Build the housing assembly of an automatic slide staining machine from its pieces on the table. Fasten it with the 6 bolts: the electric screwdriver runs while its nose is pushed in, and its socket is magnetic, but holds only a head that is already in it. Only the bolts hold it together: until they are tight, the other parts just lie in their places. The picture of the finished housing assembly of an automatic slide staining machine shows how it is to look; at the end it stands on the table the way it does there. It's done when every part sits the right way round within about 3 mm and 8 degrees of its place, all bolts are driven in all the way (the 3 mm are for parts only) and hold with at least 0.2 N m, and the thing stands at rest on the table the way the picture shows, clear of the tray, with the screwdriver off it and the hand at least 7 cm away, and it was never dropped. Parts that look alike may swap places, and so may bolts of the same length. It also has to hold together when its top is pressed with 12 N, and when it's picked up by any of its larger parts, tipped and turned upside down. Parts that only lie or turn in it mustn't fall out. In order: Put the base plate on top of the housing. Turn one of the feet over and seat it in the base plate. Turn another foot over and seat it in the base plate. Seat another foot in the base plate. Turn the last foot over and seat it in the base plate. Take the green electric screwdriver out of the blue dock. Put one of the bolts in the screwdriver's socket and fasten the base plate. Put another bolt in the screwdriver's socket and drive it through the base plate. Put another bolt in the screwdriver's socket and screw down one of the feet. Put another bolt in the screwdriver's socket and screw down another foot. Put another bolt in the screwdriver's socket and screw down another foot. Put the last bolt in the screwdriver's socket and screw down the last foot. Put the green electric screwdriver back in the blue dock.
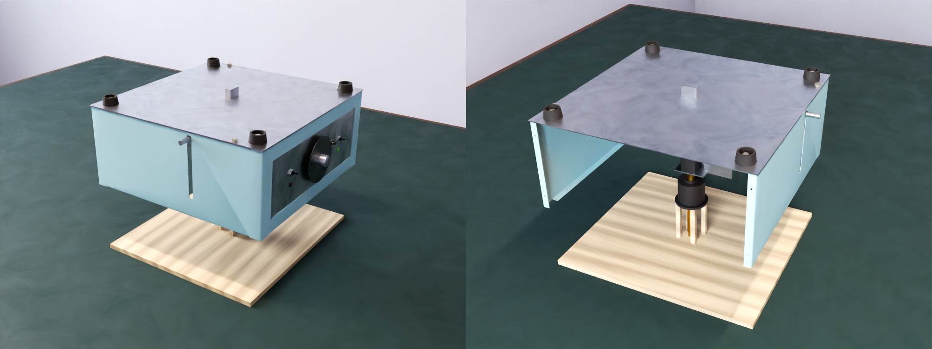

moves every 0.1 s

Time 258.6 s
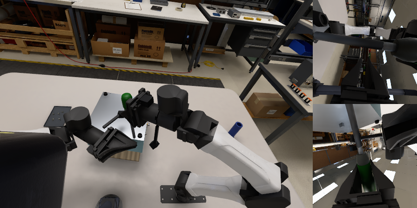C545 R483597339417520552448509415029 L498613319591500460493402484014

R494495482517500499500 L471486515490487502500
R498495481517500500500 L467487517487485503500
R506494481515500506500 L466490518485485503500
R513494484513499513500 L467493518484485503500
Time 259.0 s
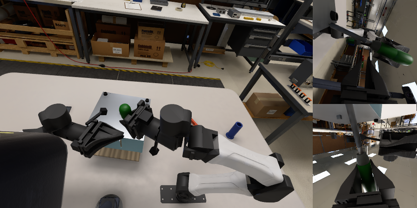C545 R484597332417508555448525418029 L486608324597497478497400500014

R516495487510499516500 L469496518484485503500
R518495496503498517500 L472499518484486503500
R518494506496498518500 L474501517483486503500
R512494515489497513500 L476503516483486502500
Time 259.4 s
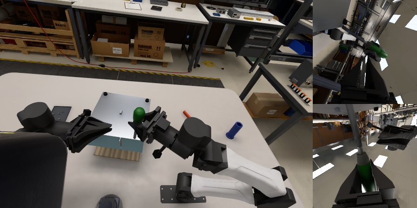C545 R491597332416491554446514417029 L475608330600497497498402520014

R505495521485498507500 L477504516482486502500
R496495522484498499500 L478505516482487502500
R489496518487499493500 L480506515482488502500
R487495507496500492500 L484505513485489501500
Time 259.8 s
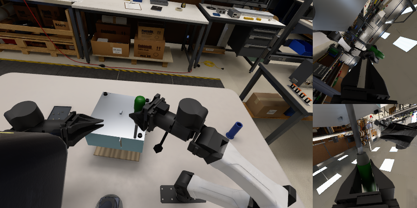C545 R490597339415504552448501415029 L468609335599499512494408539014

R489495496504501494500 L488504510488491500500
R490497491509501495500 L490504508490493500500
R492496490509501496500 L490504507490493500500
R499495492506500502500 L488505509488492500500
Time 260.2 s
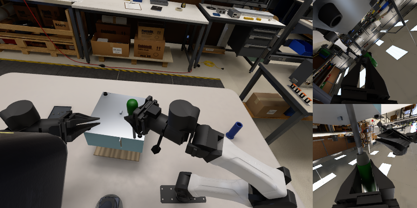C545 R487597336416508554447513416029 L463611339597502524489416553014

R506494498502499508500 L485506512485489500500
R506497504497499507500 L483506514483488500500
R502500507494499503500 L483506514482487500500
R502504505494500500500 L484506513482487499500
